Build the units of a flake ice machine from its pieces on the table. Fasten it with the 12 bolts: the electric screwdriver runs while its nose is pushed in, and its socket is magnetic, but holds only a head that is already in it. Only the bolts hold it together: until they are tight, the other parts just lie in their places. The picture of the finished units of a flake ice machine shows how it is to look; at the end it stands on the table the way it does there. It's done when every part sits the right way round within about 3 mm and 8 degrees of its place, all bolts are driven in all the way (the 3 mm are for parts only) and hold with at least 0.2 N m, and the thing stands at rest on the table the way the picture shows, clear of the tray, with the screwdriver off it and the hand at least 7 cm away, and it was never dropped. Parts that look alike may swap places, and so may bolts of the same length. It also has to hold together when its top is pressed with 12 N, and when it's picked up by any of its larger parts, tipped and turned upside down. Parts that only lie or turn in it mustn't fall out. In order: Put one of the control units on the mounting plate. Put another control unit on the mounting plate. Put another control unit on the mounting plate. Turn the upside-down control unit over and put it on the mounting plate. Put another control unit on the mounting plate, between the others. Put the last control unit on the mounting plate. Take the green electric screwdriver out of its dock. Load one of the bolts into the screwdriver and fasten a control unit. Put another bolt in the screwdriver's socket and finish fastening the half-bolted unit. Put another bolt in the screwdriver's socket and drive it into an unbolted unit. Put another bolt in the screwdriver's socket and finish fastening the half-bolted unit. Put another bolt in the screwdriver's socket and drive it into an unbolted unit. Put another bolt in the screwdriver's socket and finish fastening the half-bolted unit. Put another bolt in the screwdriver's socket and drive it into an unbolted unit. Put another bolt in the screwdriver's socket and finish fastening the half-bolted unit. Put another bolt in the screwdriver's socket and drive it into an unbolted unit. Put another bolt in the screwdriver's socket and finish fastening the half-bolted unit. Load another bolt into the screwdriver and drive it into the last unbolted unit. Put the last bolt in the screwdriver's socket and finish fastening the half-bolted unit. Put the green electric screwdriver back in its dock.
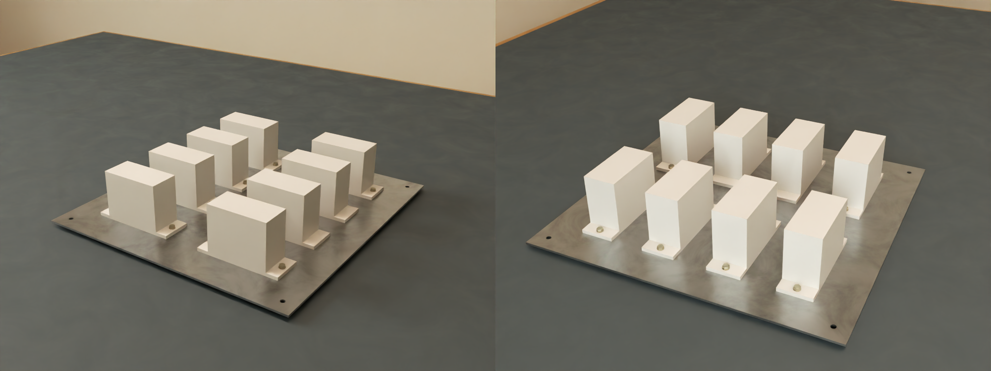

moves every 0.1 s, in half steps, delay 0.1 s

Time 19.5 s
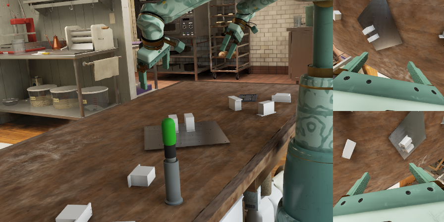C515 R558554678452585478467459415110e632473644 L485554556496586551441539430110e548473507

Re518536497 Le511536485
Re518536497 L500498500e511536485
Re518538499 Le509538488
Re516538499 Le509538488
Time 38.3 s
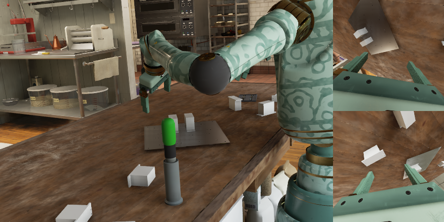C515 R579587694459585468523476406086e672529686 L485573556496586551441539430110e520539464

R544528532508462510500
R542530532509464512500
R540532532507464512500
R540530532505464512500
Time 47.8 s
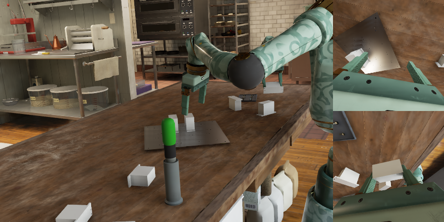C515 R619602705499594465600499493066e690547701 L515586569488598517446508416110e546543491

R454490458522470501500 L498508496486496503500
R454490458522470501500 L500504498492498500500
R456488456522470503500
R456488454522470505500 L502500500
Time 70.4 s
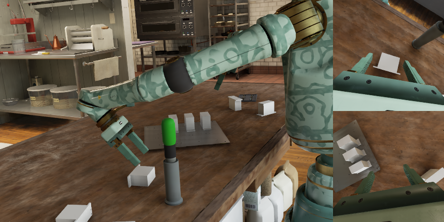C515 R545588657458590511520498598081e639540664 L470606508562577487480500402086e501543488

B512569499
B511567499
B511564499
B510560499
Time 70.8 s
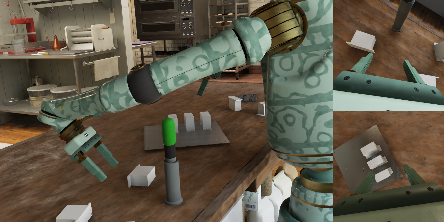C515 R526588635458590511521498598081e620540642 L450606486562577487480500402086e481543466

B509554499
B508547499
B507540499
B505533500
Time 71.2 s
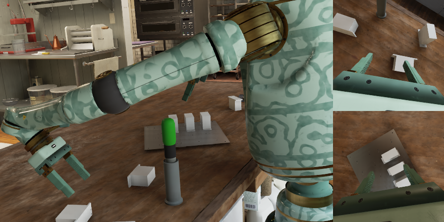C515 R510588617458590511521498598081e605540624 L434606468562577487480500402086e465543448

B504525500
B503516500
hold
hold
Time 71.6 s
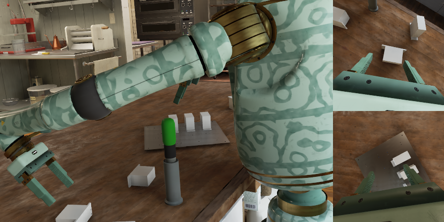C515 R503587609458590511521498598081e597540615 L427606460562577487480500402086e458543440

hold
hold
hold
hold
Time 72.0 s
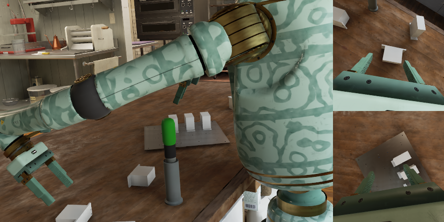C515 R503588609458590511521498598081e597540615 L427606460562577487480500402086e457543440

hold
hold
hold
hold
hold
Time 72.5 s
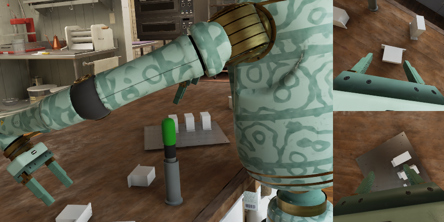C515 R503588609458590511521498598081e597540615 L427606460562577487480500402086e458543440

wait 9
L506512492
L513532479500498500500
L521546475
L527550477500498500500
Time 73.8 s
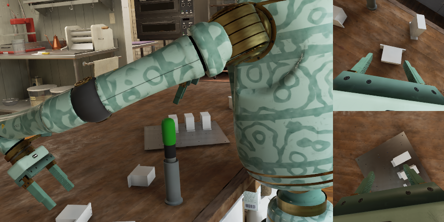C515 R503588609458590511521498598081e597540615 L428609458562577487480500402086e458544438

L527542485
L526534491
L518520495
hold
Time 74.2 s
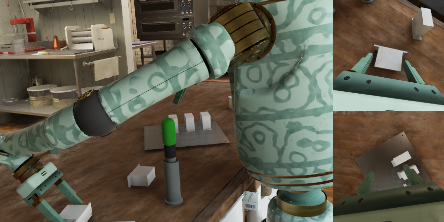C515 R503588609458590511521498598081e597540615 L434619454562577487481500402086e461550430

hold
L500500500500500500460
L500500500500500500460
L500498500500500500460
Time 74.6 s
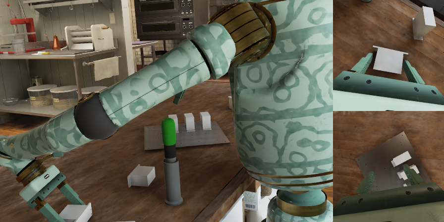C515 R503588609458590511521498598081e597540615 L434619454562577487481500402068e461550430

L500498500500500500490
L500498500500500500490
L502496500500500500490
L500490500
L500482500
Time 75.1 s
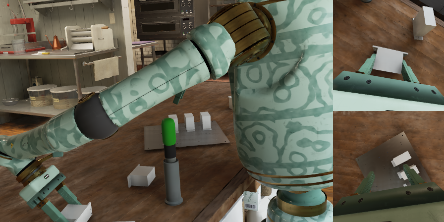C515 R503588609458590511521498598081e597540615 L434619454562577488481500402066e461550430

L500470500
L500468500
L502470502
L502478502
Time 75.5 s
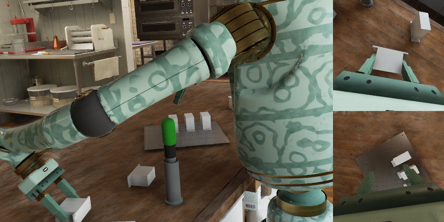C515 R503588609458590511521498598081e597540615 L434613454562577488481500402066e460547427

L502490500
hold
hold
hold
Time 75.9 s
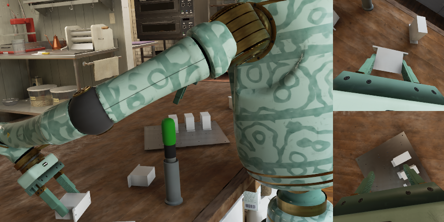C515 R503588609458590511521498598081e597540615 L434612454562577488481500402066e460546426

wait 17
R502498500 L500496500
R516498499 L500476502502498504500
R530498499500500496500 L498452506502496510500
R540498496497500488500 L499428516503494516500
R540502496495500478500 L497412526503492520500
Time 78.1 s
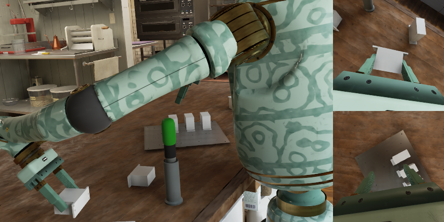C515 R506587609459590511521498598081e600539615 L434607455560580489482500402066e460544422

R536504496495500476500 L494414532503490520500
R532502496495500478500 L490428533503492518500
R526500497497500484500 L491448528503494514500
R518500497497500488500 L495464522502496510500
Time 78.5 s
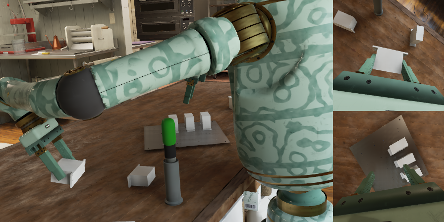C515 R514588608473596508521498598081e599536616 L433590461548588494488499401066e459535414

R510500498 L499482514
hold
hold
hold
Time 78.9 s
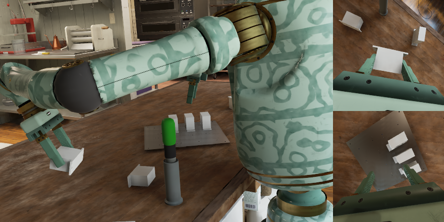C515 R516588607478597507520498598081e599536616 L432586465544590495490500401066e458533415

hold
B499497497
B496491490
B493482480
R504500502500500500500 B489472470
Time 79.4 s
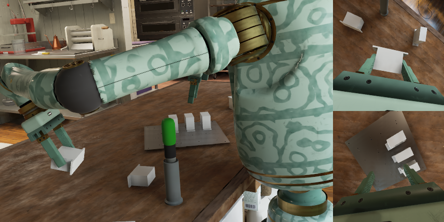C515 R520588610478597507522498597081e607536618 L433586469544590495488500401066e460533421

R504500504 L504494504 B485465462
B483460456
B481456451
B480454449
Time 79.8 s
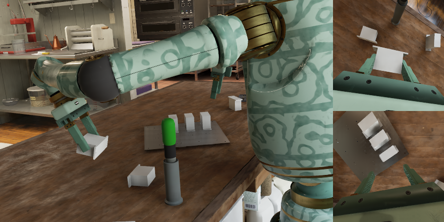C515 R546588624479597509532498595081e629536622 L445586492543590490478500402066e466532439

B480454450
B481456453
B484461457
B487467464
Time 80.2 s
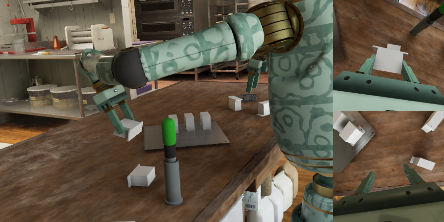C515 R585588638481597512546498589081e667536625 L466585523541590484464500407066e478532467

B490475473
B493484483
hold
hold
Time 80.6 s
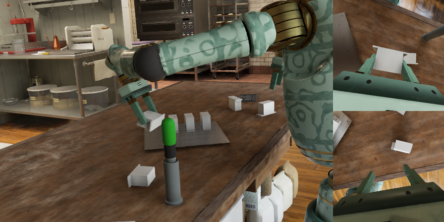C515 R609588644481597514553498585081e689536624 L481585539539590480456500410066e488532483

hold
hold
hold
hold
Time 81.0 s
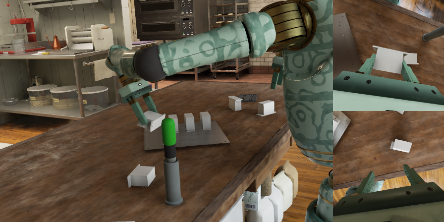C515 R608588644482597514553498585081e689536624 L480586539540590481456500410066e488533483

hold
hold
hold
hold
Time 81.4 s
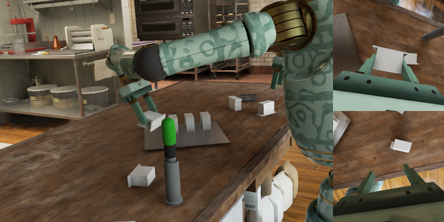C515 R608588644482597514553498585081e689536624 L480586539540590481456500410066e488532483

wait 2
L502500508502498506500
L503502520505494512500
L502504532509492520500
L500504540511490527500
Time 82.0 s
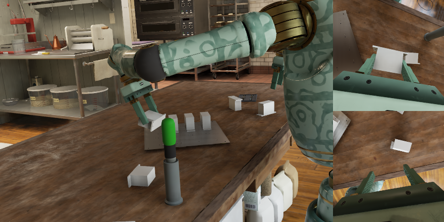C515 R608588644482597514553498585081e689536624 L480586542535592484459499409066e488533483

L502502546514488531500
L504502548514488531500
L502502548512488531500
L500504550512486533500
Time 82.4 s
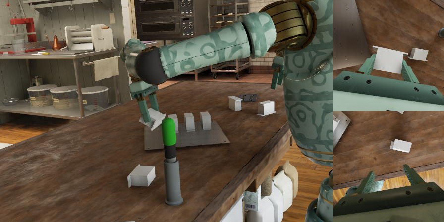C515 R608588644482597514553498585081e689536624 L480587550517598493466499406066e488535483

L502506550512486533500
L504506548510488534500
L504506548508488534500
L504506548508488534500
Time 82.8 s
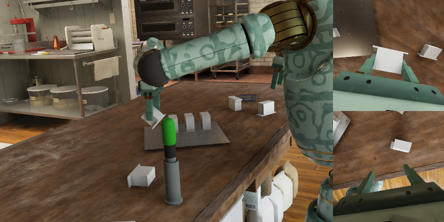C515 R608588644482597514553498585081e689536624 L480589561493600501475499403066e489537488

L504510546508488534500
L504510542508488534500
L504512542506486534500
L502510542504486534500
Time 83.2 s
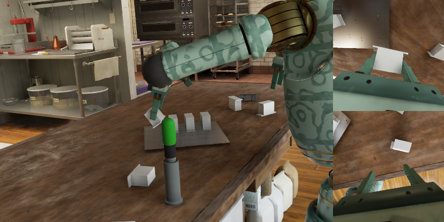C515 R608588644482597514553498585081e689536624 L481591571469595504485499401066e491539496

L500512542504488536500
L500512540504488536500
L502516536502488536500
L502520534500488534500
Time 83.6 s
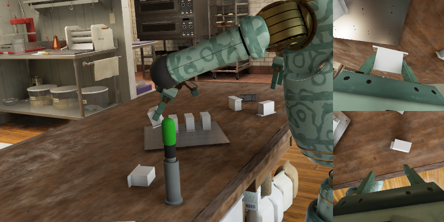C515 R608588644482597514553498585081e689536624 L481594580446584502495499400066e496543508

L502526532500488534500
L501530530500488534500
L501542528499492524500
L501552526501496514500
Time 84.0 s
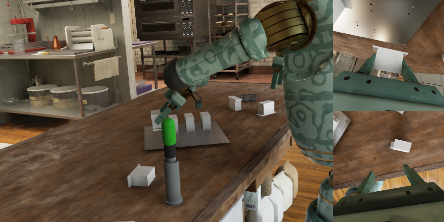C515 R608588644482597514553498585081e689536624 L481600588425566495505499400066e508549522

L501550516
L502542506
L502524500
hold
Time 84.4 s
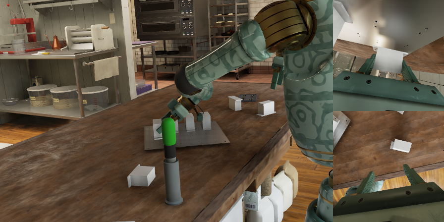C515 R608588644482597514553498585081e689536624 L481609591423563495506500400066e512552526

hold
hold
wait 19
L500502500
L502508500
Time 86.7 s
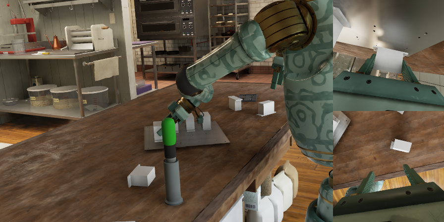C515 R608588644482597514553498585081e689536624 L481611591423564495506500400066e513553526

L502510500
L500508500
L498504500
L500502500
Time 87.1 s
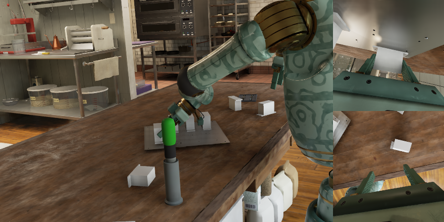C515 R608588644482597514553498585081e689536624 L482613591423564495506499400066e514553526

hold
L502500500
L500500500
L500502500
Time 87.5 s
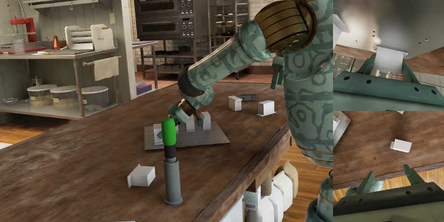C515 R608588644482597514553498585081e689536624 L481613591423564495506500400066e514554527

hold
L502500498
L502502498
L502504498
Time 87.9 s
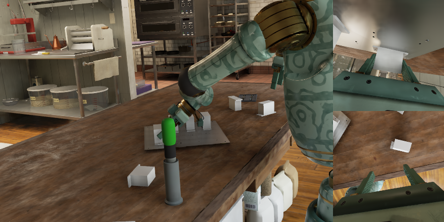C515 R608588644482597514553498585081e689536624 L481614591423563495506499400066e514554527

hold
L500504500
hold
L500498500
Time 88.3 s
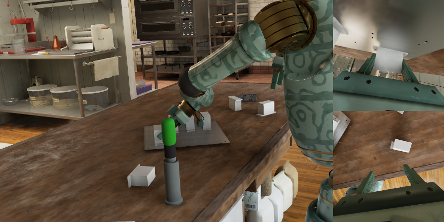C515 R608588644482597514553498585081e689536624 L481614591423563495506499400066e515554527

hold
hold
hold
hold
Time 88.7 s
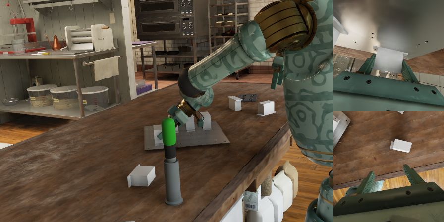C515 R608588644482597514553498585081e689536624 L481614591423564495506499400066e514554527

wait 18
L502500500500500500515
hold
hold
hold
L500490500
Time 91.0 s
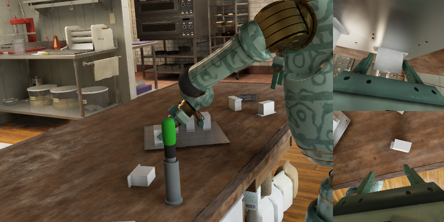C515 R608588644482597514553498585081e689536624 L482614591423564495506499400081e515554527

L500474500
L500460500
L500454498
L502456498
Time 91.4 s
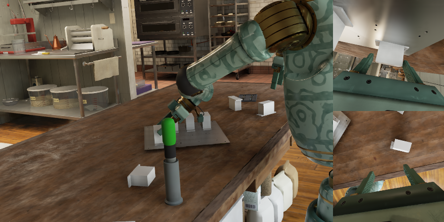C515 R608588644482597514553498585081e689536624 L482608591423564495506499400081e513553526

L502466498
L500478498500500500500
hold
L500496500
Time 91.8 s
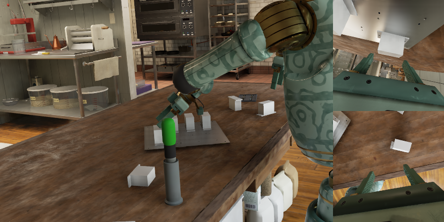C515 R608588644482597514553498585081e689536624 L482602591423564495506500400081e510551525

hold
hold
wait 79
R498500504 L500494496
R495504520500502500500 L501478488500502498500
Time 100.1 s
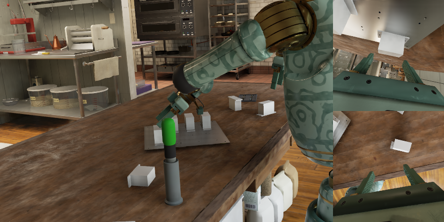C515 R608588644482597514553498585081e689536624 L482602591423564495506499400081e510551525

R492510536498508496500 L501466478500504494500e469484471
R490512545496518492500 L500462462501508484500
R490514545494526490500 L502466450501514476500
R490514545491530488500 L503468440499516472500
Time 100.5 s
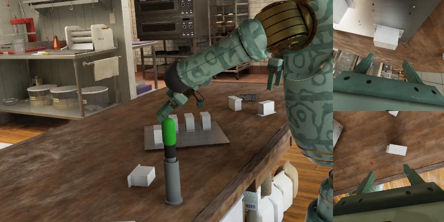C515 R606590652487598512560498580081e684537625 L482595585428570499501500400081e504548519

R490516543489532488506 L505472436497516470500
R490518545489534488500 L507474434497516470500
R492520542490532490500 L509476438497516470500
R494522534492526492500 L507482444497514474500
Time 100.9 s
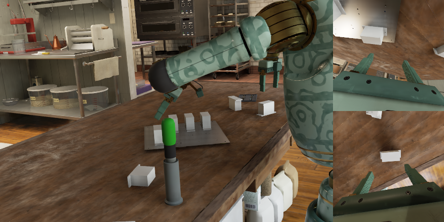C515 R604594661497600506577499563087e673538628 L484590572445583507488500401081e494544501

R495526524494520494500 L508488452497512480500
R497528518498512496500 L506492464497508486500
R499524512 L505494478498504490500
R498512506 L504496490498502494500
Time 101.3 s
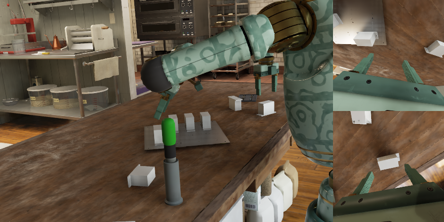C515 R603601667502600501584498554087e663540628 L485587563458590509480500402081e490541488

R500502502
hold
hold
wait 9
R500508500
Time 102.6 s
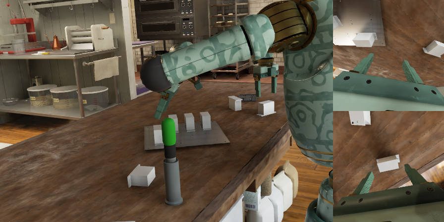C515 R603601667501600502584498554087e663541628 L485587563458591509480500402081e490540488

R500532498
R500552498
R500562498
R500558498
